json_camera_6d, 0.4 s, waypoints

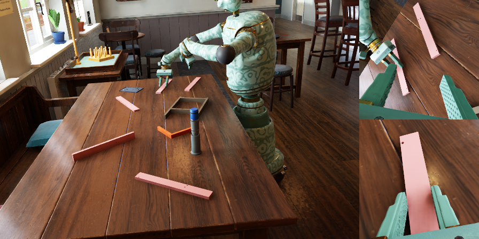R -118 -241 2284, -12 92 -37, -97 -3 24, 34. L 48 -348 1956, 2 25 97, 48 85 -23, 62. Base. Camera 683, -6 -92 -39
{"right": {"position": [-0.118, -0.241, 2.284], "rotation": [-0.209, -0.383, -0.900, -0.971, -0.028, 0.237], "gripper": 0.034}, "left": {"position": [0.048, -0.348, 1.956], "rotation": [0.879, -0.465, 0.104, 0.476, 0.849, -0.231], "gripper": 0.062}, "base": [0.000, 0.000, 0.000]}

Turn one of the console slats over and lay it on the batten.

{"right": {"position": [-0.114, -0.287, 2.253], "rotation": [0.009, -0.389, -0.921, -0.986, -0.155, 0.055], "gripper": 0.024}, "left": {"position": [0.057, -0.358, 1.984], "rotation": [0.848, -0.529, 0.036, 0.528, 0.838, -0.134], "gripper": 0.062}, "base": [0.000, 0.000, 0.000]}
